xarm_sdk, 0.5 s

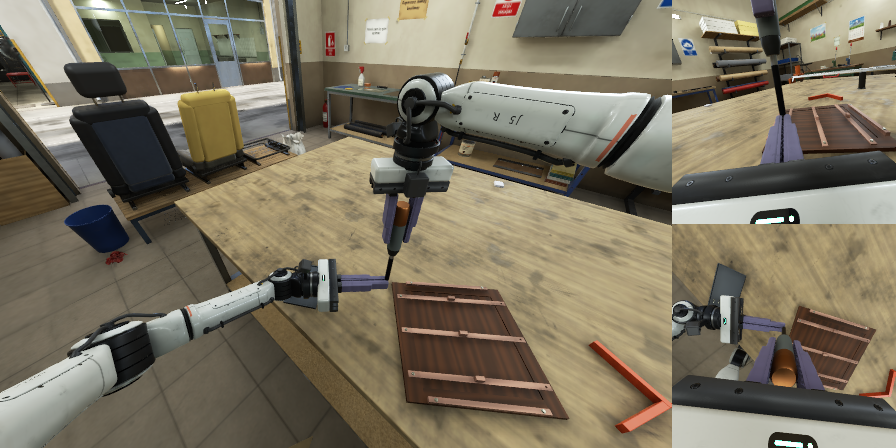R 532 -38 1019, 0 0 -100, 25 -97 0, 30. L 528 -31 860, 25 -97 -3, -97 -25 0, 2. Base. Camera 155 17 1337, 77 15 -62, 20 -98 0
right.set_servo_cartesian([532.0, -38.4, 1018.7, 179.8, 0.1, 14.5])
right.set_gripper_position(200)
left.set_servo_cartesian([528.0, -30.7, 859.8, 174.0, -88.2, -69.7])
left.set_gripper_position(11)
base.move(0.0, 0.0, 0.0)

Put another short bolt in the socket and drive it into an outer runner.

right.set_servo_cartesian([531.9, -38.2, 1019.3, 180.0, 0.0, 14.5])
right.set_gripper_position(2)
left.set_servo_cartesian([527.3, -29.8, 859.4, 174.4, -88.4, -70.1])
left.set_gripper_position(64)
